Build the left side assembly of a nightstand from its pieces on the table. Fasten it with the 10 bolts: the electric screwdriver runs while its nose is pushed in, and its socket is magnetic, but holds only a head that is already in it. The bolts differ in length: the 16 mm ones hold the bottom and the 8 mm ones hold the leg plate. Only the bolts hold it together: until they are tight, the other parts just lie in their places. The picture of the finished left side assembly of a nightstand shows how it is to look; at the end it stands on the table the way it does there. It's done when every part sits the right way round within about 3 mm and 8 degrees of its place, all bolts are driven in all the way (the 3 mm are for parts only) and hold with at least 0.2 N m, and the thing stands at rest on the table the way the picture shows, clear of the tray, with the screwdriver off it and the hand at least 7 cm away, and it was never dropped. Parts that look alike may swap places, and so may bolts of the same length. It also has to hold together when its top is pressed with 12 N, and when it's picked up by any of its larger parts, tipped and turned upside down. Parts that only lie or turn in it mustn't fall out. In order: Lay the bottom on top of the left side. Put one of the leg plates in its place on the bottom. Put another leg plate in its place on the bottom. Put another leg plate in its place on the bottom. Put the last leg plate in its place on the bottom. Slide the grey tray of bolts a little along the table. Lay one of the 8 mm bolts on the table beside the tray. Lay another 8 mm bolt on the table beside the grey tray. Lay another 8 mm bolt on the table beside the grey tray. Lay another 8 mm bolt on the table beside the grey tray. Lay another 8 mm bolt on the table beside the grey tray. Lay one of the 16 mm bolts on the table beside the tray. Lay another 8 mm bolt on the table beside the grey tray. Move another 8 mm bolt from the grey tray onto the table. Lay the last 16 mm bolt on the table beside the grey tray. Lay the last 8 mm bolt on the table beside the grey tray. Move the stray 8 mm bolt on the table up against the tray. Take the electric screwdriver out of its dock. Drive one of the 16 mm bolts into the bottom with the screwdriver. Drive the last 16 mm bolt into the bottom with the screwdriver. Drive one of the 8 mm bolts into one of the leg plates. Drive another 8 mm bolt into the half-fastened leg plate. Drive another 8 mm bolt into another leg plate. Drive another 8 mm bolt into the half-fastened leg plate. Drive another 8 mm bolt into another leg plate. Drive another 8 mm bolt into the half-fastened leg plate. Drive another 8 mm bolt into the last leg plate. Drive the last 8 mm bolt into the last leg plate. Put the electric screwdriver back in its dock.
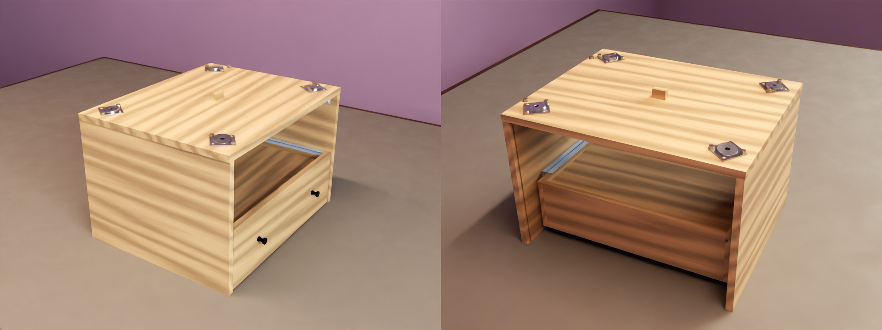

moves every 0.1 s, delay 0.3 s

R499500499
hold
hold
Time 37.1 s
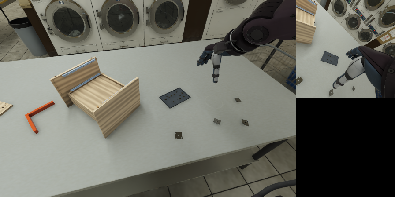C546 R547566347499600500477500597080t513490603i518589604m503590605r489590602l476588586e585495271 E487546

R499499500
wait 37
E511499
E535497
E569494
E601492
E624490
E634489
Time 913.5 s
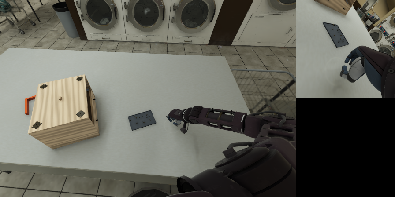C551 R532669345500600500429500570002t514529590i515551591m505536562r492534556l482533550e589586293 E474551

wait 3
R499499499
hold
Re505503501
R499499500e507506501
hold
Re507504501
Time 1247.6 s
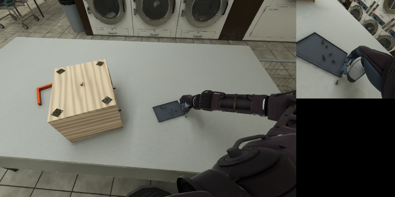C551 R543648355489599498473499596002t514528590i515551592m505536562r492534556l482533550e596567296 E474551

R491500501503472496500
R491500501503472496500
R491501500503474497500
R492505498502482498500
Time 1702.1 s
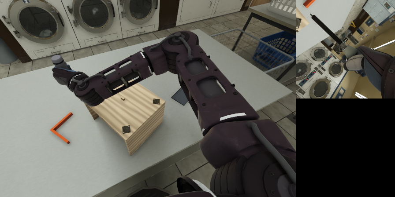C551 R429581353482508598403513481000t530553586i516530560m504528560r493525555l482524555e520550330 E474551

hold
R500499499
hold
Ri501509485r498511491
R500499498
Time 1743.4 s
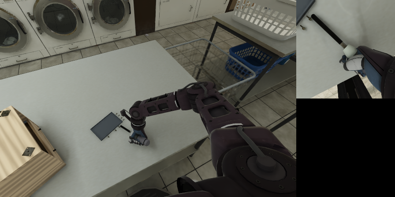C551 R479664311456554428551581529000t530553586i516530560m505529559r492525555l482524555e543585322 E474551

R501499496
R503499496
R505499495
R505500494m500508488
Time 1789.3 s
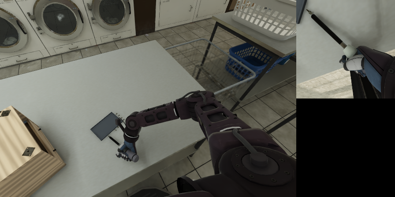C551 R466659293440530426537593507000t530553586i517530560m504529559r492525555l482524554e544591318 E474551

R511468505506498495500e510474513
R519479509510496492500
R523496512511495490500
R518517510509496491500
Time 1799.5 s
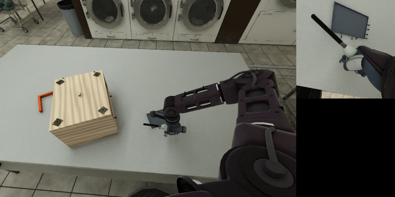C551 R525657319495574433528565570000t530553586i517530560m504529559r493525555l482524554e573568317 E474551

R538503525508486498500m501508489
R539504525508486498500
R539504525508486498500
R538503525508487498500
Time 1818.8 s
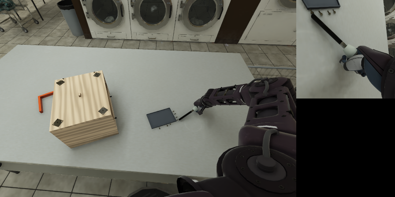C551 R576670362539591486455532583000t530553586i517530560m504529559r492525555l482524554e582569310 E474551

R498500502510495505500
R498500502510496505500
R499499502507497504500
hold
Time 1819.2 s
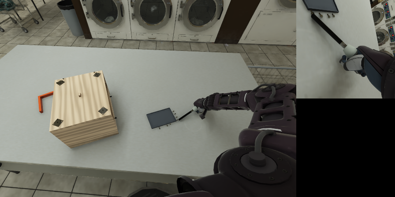C551 R575670364533594502448517584000t530553586i517530560m505529559r492525555l482524554e585571306 E474551

R499498500
R498497499r499511491
Rm499508488
R499497499
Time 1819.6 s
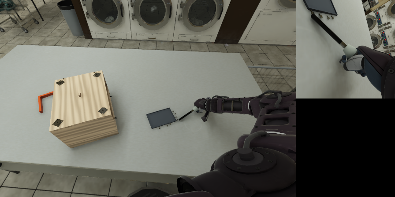C551 R574671366528595510445508583000t530553586i517530560m505529559r492525555l482524554e588574302 E474551

R500498499
R501499500
R503499501
R504497503
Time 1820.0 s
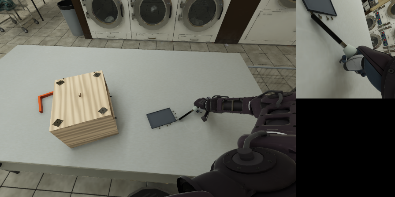C551 R574670366528595510445508583000t530553586i517530560m504529559r493525555l482524554e588574302 E474551

R504496502
Rm500508488
hold
hold
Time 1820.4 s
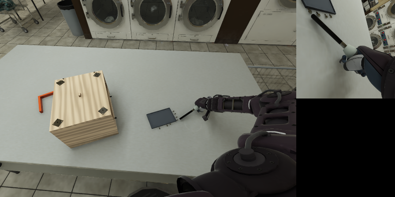C551 R576670367528595510445508583000t530553586i517530560m504529559r493525555l482524554e588574303 E474551

Rl499509486
hold
hold
hold
hold
Rl500509485
hold
hold
hold
hold
hold
hold
hold
Rl500509485
hold
hold
hold
hold
hold
hold
Ri502508485
hold
Rr498510490
Rm501508489
hold
hold
hold
Rm500508488
Rr499511491
hold
Rm499508488
Ri501509485
Rl500509484
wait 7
Rm500508488
hold
R500499496500503500500
R501498493500506500500
R503498490500507500500
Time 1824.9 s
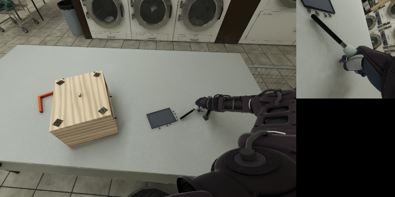C551 R576670367528595510445508583000t530553586i517530560m504529559r492525555l482524554e588573303 E474551

R503498490500507500500
R502499490500507500500
R501499491500505500500
R500500491500503500500
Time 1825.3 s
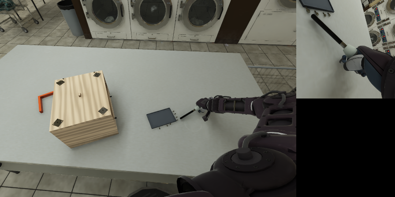C551 R577669365529595508450508586000t530553586i517530560m505529559r492525555l482524554e589574301 E474551

R498501491
R496502491
R495501493
R495500495r499511491
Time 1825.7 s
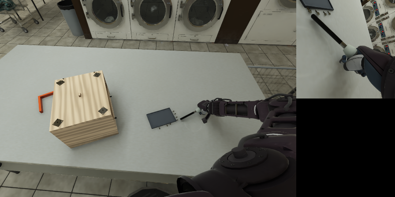C551 R578670361529595506457508590000t530553586i517530560m505529559r492525555l482524554e591574298 E474551

R495499497
R495498498
R494498499
R496499500
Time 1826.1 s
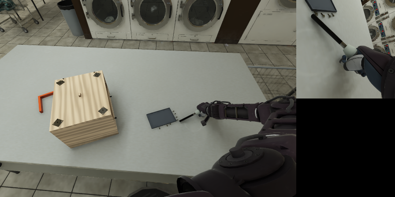C551 R576671358530595506457508590000t530553586i517530560m505529559r493525555l482524554e592574297 E474551

R497499501
R499498502
R500498503
R500499503
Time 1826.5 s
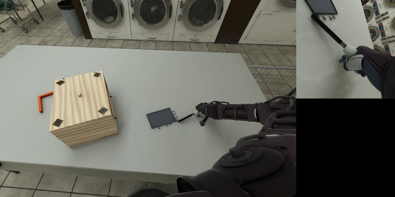C551 R575671358529595506457508590000t530553586i517530560m505529559r493525555l482524554e592574297 E474551

R500499503
R500498503l501509485
R499498502
R499498502
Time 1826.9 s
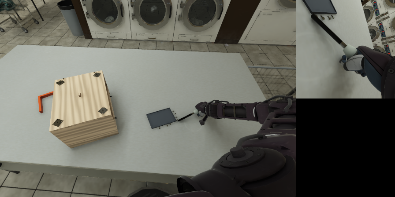C551 R575671360529595506457508590000t530553586i517530560m505529559r493525555l482524554e591575298 E474551

R500498502l500509485
R502498501
R504499500
R506499501
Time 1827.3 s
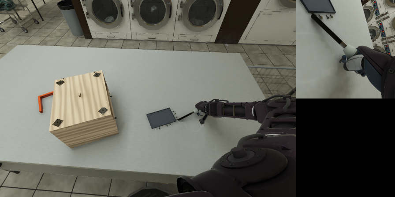C551 R575670361529595505457508590000t530553586i517530560m505529559r493525555l483524554e591575299 E474551

R506498502501500500500
R504498504
R500498506
R497498505
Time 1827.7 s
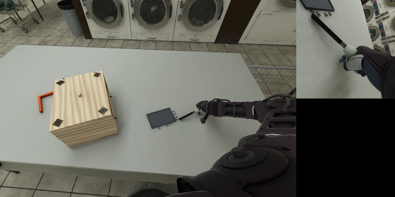C551 R577670362530595506457508590000t530553586i517530560m505529559r493525555l482524554e591575299 E474551

hold
Rl499509485
hold
hold
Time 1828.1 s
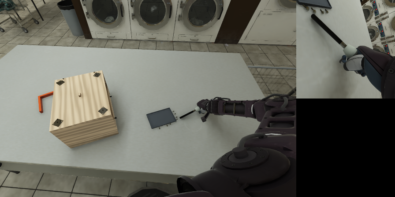C551 R577670364530595506457507590000t530553586i517530560m505529559r493525555l482524554e590575300 E474551

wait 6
Rl500509485
hold
hold
hold
hold
Rm501508487
hold
hold
hold
Rm500508488
hold
hold
Rm499508488
hold
hold
hold
Rr498510491
hold
hold
hold
Rm500508488
hold
hold
hold
hold
hold
Rr499511491
hold
hold
hold
hold
hold
Ri501509485
hold
R499498499
R499495499
R499493499
R497494498
R496496497
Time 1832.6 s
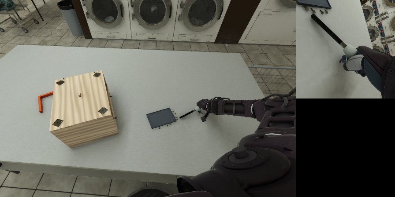C551 R577670364530595506457507590000t529553586i516530560m505529559r492525555l482524554e590575300 E474551

R497497497l501510485
R498498498
Rr499511491
Rl500509485
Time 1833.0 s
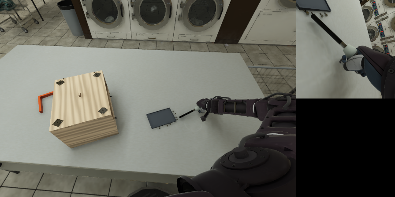C551 R576668364530595506457507590000t529553586i516530560m505529559r492525555l482524554e591574299 E474551

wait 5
Rl499509486
hold
hold
hold
Rr499510490
hold
Rl500509485
hold
hold
hold
Rm501508488
hold
Rr499511491
hold
hold
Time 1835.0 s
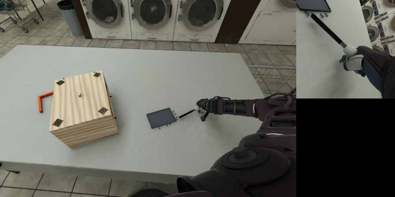C551 R576668363530595506457507590000t529553586i516530560m505529559r493525555l482524554e591573299 E474551

Rm500508489
hold
Rm499508488
Ri502508485
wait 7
Rr498511491
hold
hold
hold
Ri501509485m500508488
hold
hold
hold
hold
Rl499509484
R499500499
R499504499
R498505500
R498503500
Rr499511491
Rl500509485
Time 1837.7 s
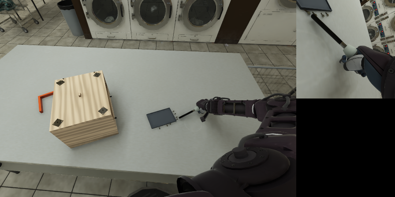C551 R576670363530595506457507590000t530553586i517530560m505529559r492525555l482524554e590574299 E474551

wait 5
Rl500509484
hold
hold
hold
R499498499497501499500
R500497497491503497500r499510490
R501496496486505495500
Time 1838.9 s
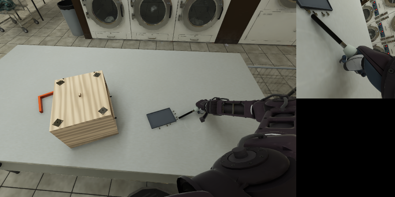C551 R576670363530595506457507590000t530553586i517530560m505529559r492525555l482524554e590575299 E474551

R501496495483506493500
R500496495483506493500
R499495495483505494500r499511491
R499495495482505494500l501509485
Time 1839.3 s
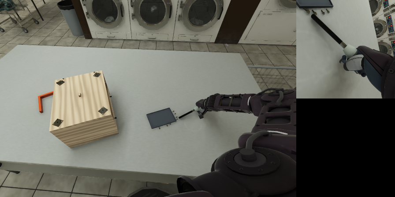C551 R577670362535593491463522590000t530553586i517530560m505529559r493525555l482524554e588573303 E474551

R500496495482506494500
R500497496483506494500
R500496496483505493500
R500496496486504494500l500509485
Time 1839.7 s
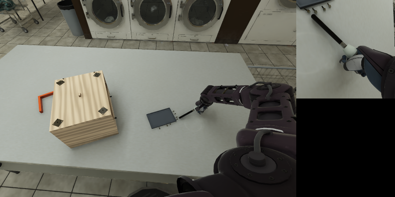C551 R577668359541584465473548584000t530553586i517530560m505529559r493525555l482524554e582573309 E474551

R500497497492503497500
hold
hold
hold
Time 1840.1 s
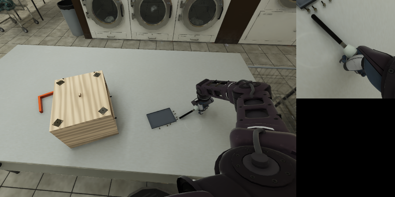C551 R578667357544571445483567573000t530553586i517530560m505529559r493525555l483524554e574577314 E474551

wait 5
R499499499501500500500m501508487l499509485
R498499500
R497499500
R496499500r498511491
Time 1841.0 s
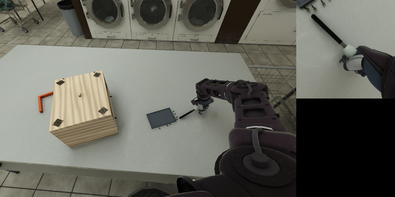C551 R578667357544570444484567572000t530553586i517530560m505529559r493525555l483524554e572577314 E474551

hold
R497499499m500508488
R497499498
R497498498
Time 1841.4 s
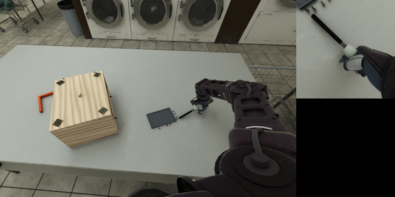C551 R577667357544570445484567572000t530553586i517530559m505529559r493525555l482524554e572577314 E474551

R497498498m499508488
hold
hold
hold
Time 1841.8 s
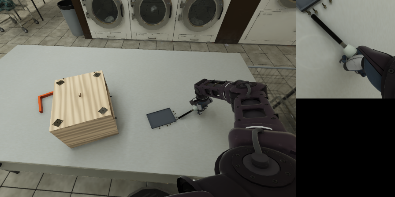C551 R576667357544570445484567572000t530553586i517530560m505529559r492525555l482524554e572577314 E474551

hold
Rl500509486
hold
hold
Rm500508488
hold
R499498499r499511491
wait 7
Rm501508488
hold
R499499498
R498499498m500508488
hold
hold
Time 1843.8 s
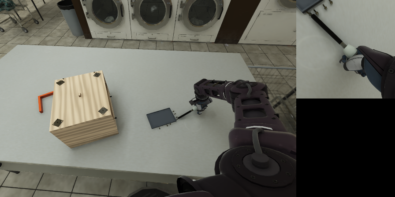C551 R576667357544570445484567572000t530553586i517530560m505529559r493525555l482524554e572577314 E474551

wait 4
Rl501509485
Rm499508488
R499498498499500499500
R499497497496502498500l500509485
R499496497493503497500
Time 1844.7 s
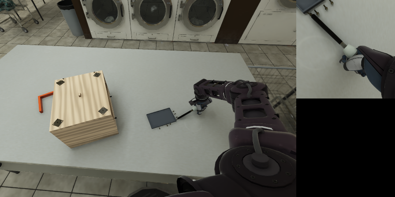C551 R576667357544570445484567572000t530553586i517530560m505529559r493525555l482524554e572577314 E474551

R499496497491504496500m500508488
R499496497492504497500
R499497498496502498500
hold
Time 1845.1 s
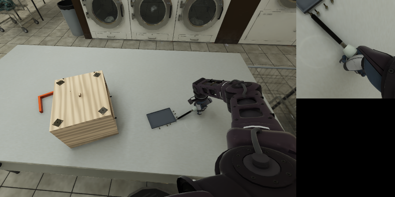C551 R576666356545565438489573568000t530553586i517530560m504529559r493525555l483524554e569578316 E474551

R499497498
hold
R499497499l499509485
R499497499
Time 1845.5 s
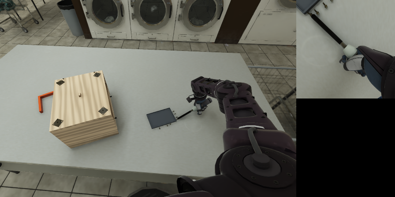C551 R576665355545560433492577564000t530553586i517530560m504529559r493525555l483524554e564581317 E474551

R501498500
R503499500
R504498501
R505497501
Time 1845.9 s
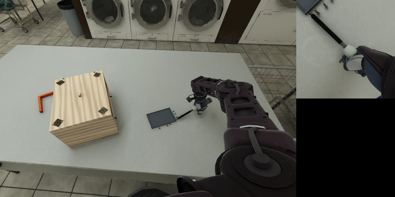C551 R576665355545560433492577564000t530553586i517530560m504529559r493525555l482524554e565580317 E474551

hold
R501498499
hold
Rm501508488
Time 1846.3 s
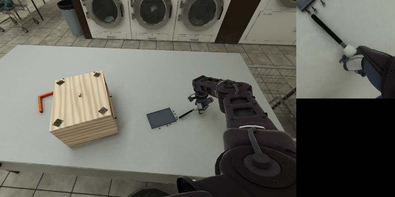C551 R578664356545560433492577564000t530553586i517530560m504529559r493525555l482524554e564580317 E474551

hold
hold
Rr499511492
Rm500508488
hold
hold
hold
hold
Rr498511491l500509485
hold
Rm499508488
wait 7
Rm500508488r499511491
hold
hold
hold
hold
Rm501508489
hold
hold
hold
Rm500508488
hold
hold
Rr499510490
hold
hold
hold
Rm499508488
Rr499511491
hold
hold
hold
Rm500508488
hold
R499497499
R499496500r498511491
R500495500
R499497499
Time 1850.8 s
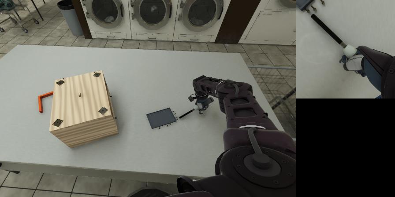C551 R578664356545560433492577564000t530553586i517530560m504529559r493525555l482524554e565580317 E474551

hold
hold
hold
hold
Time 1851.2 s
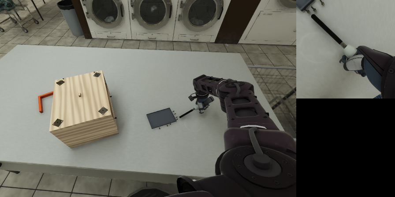C551 R578663356545560433492577564000t530553586i517530560m504529559r492525555l482524554e565580317 E474551

hold
Rm501508488
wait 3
Rr499511491
hold
Rm500508487
hold
hold
R499499499
R498501499m499508488
R498503500
R498503500
R499502499
